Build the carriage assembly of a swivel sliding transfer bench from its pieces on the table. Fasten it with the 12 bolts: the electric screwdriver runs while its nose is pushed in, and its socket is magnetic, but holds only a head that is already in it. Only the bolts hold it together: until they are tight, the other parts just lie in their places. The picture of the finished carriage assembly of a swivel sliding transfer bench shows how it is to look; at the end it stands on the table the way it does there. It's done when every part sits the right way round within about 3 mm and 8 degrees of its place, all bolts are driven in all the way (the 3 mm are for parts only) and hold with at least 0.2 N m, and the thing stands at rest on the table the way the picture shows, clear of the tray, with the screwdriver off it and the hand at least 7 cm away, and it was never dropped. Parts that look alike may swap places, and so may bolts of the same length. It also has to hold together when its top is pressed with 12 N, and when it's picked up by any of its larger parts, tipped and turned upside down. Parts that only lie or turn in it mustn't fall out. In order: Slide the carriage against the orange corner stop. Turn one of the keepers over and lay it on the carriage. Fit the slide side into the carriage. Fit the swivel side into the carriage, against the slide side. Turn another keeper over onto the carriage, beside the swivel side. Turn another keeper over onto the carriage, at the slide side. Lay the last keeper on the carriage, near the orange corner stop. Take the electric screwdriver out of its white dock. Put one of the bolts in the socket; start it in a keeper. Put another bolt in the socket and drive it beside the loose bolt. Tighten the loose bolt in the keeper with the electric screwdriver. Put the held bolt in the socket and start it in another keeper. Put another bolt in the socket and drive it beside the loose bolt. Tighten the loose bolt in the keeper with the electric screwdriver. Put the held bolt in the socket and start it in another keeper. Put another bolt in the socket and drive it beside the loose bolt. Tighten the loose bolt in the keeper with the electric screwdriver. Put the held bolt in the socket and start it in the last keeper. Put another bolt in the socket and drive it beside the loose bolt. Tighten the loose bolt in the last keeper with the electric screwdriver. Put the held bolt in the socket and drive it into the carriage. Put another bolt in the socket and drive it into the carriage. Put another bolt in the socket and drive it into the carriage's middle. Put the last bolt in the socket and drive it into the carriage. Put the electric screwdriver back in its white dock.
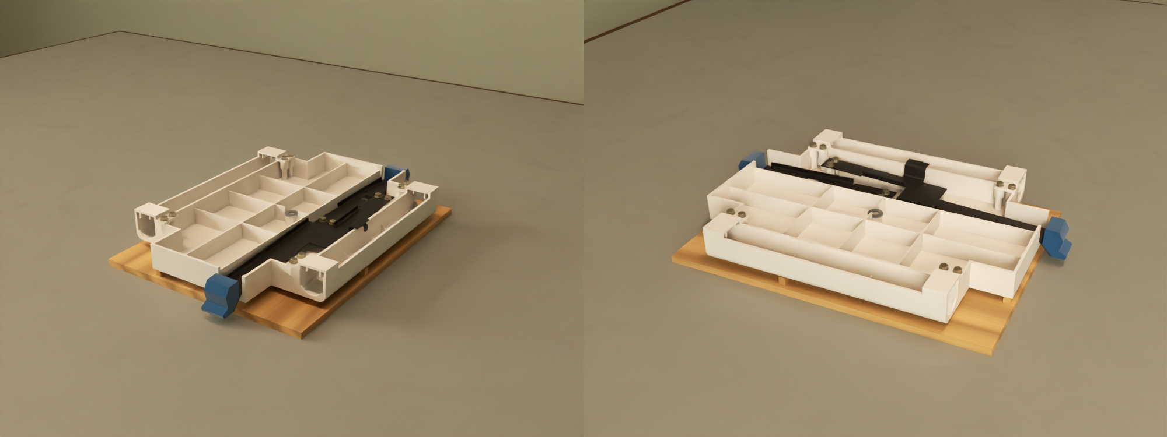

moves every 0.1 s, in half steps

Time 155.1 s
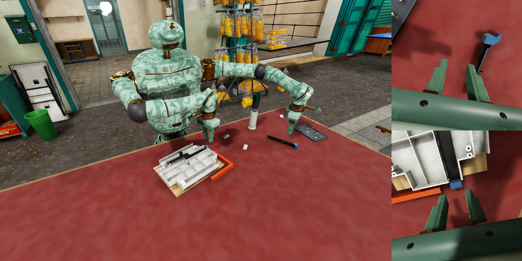C534 R509635423497600500437498577029e442577395 L617639437501600498439499420030e590576505

L465516460
L468524465500502500496
L474530476
L483532487
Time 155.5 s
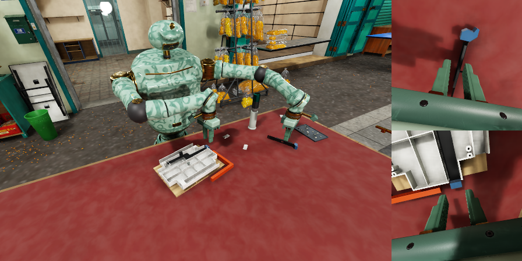C534 R509635423497600500437498577029e442577395 L610645429501600499439499421021e589578499

L493528495
L497524502
L499516503
L501510502500500500503
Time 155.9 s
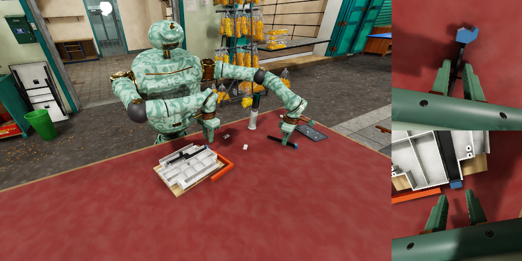C534 R509635423497600500437498577029e442577395 L609650429501600498438499421021e589581498

L501506502
hold
L498498501499500498496
L498498501499500498476
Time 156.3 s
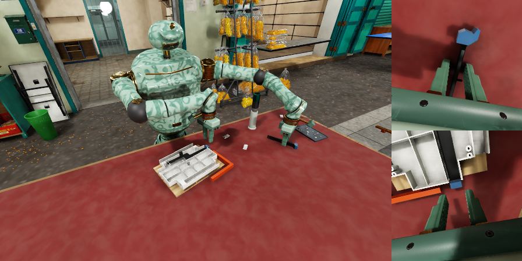C534 R509635423497600500437498577029e442577395 L609651429501600498438500421023e589581498

hold
hold
hold
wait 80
L500496500
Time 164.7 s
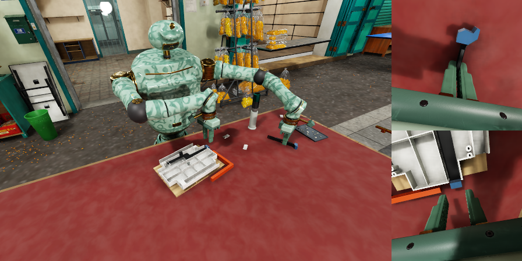C534 R509635423497600500437498577029e442577395 L609651429502600498438500421004e589581498

R498494501501504497500 L500490500
R497488499499508494500 L500482500
R496478498497514490500 L499466498
R496468498497522488500 L496454498
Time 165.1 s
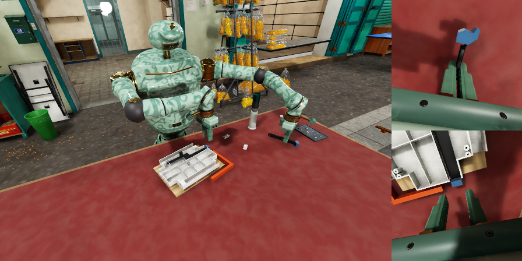C534 R509631422503600499443503582029e440576394 L609646428502600498438500421004e589580498

R494460494496528486500e476480486 L482446497500496500500e504472502
R494458490497532483500 L464444493501492502500
R494456490499532482500 L444450486501490502500
R495454491501532481505 L428460479500486500500
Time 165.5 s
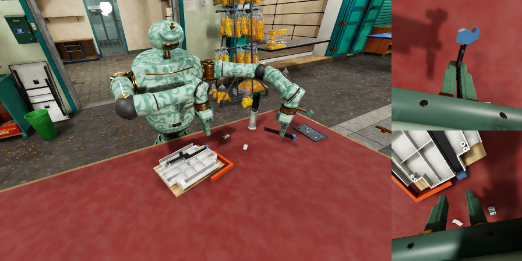C534 R508622420515599495466510593029e434570391 L600635426501600498444499417004e589574499

R494452494501532481500 L416466470500484500500
R494454494502532480500 L406470464501484502500
R494454494502532480500 L403472468501482502500
R496452493504530479500 L403470473500482500500e488472463
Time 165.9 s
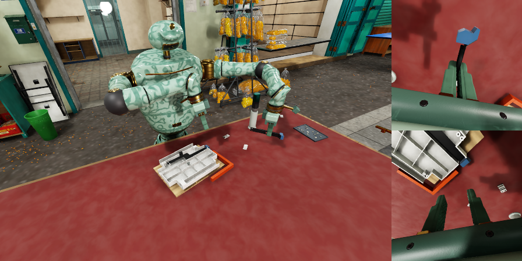C534 R508611418528595491492512599034e427564389 L579628419502600499456499410004e588570493

R498452492507530480500 L402468474500482500500
R497454490507530480500 L402468471501482502500
R497456490507530480503 L410474471499480503500
R494456490509530479500 L418478473496476505500
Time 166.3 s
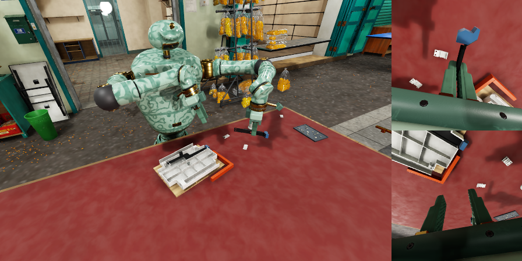C534 R507601415541590488516505599037e420559388 L559622412501600498470499405004e584564483

R494456494508530477496 L426478476493466511500
R497456495509528476500e475492496 L437480474488458516500
R503466494512528477500 L452482477485450522500e502494503
R509480492513528479500 L462482478483442531500
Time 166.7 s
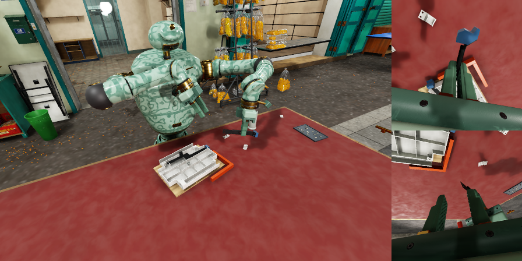C534 R507593413553583485538492592034e414557387 L546618406489599488505488401004e582562479

R517492493512526477500 L468478481485440534500
R524504493512526477500 L471476482487440537500
R528514489514524476500 L473474481489440541500
R531518489516524475500 L474468478494442545500
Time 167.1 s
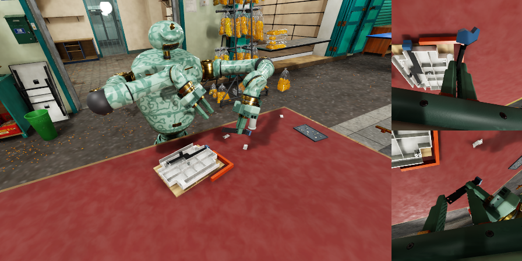C534 R512593411563576482551478583034e414562386 L540614403473592472547487413004e585563485

R531518489516524475500 L475466480496446546500
R531516489516522475500 L476468482497446548500
R526514492515520478500 L472470484499448551500e509508527
R520510495514516480500 L472470484503452554500
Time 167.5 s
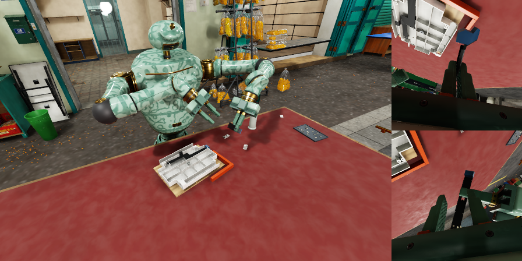C534 R519597408573565479559456568034e415571386 L534606398454576454581515444004e587565490

R512508497510512485500 L473468485505456557500
R508506498507508492500 L475470484508458558500
L479470487508464553500
R501500502499500498500 L482476489507472544500
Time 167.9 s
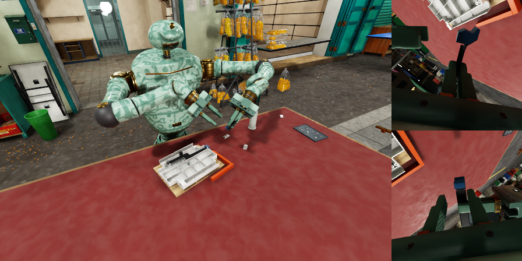C534 R521598407575562478560450563034e416575386 L529599394442557442580552470004e588568494

L487482494505482532500
L491488496503490521500
R498498501 L495494499502496511500
hold
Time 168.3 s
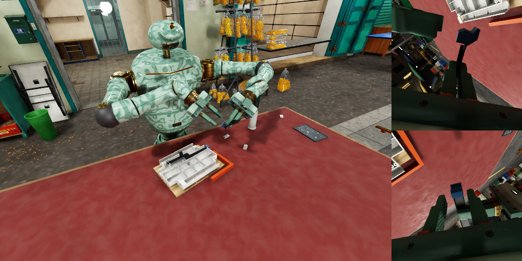C534 R521598407576562478559450563034e416576386 L527597393438551440574563477004e588570495

hold
L500498500
hold
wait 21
R500500500
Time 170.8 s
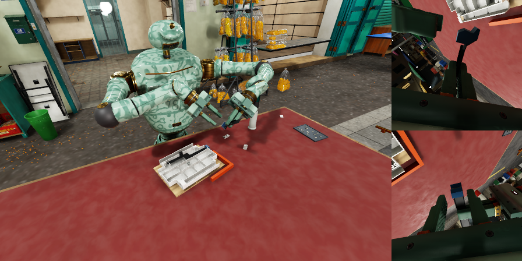C534 R521598407576562478559450563034e415576386 L527597393438551440574563477004e588570494

R505504497
R513508495497500499500
R519512493
R524518493497498499500
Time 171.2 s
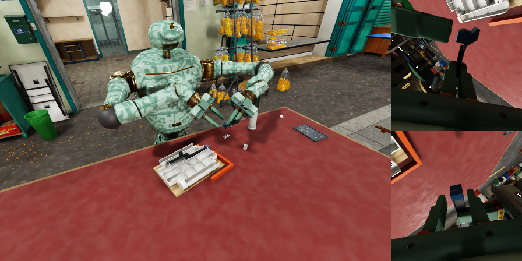C534 R524601406576561477559451564034e417577387 L527597393438551440574563477004e588570494

R524520493495498499500
R521518492
R516510495
R508506498
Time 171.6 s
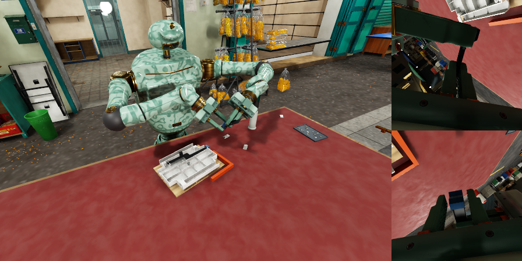C534 R529604404576560476558452565034e421581388 L527597393438551440574563477004e588570494

hold
hold
hold
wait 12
R501498502500500500466
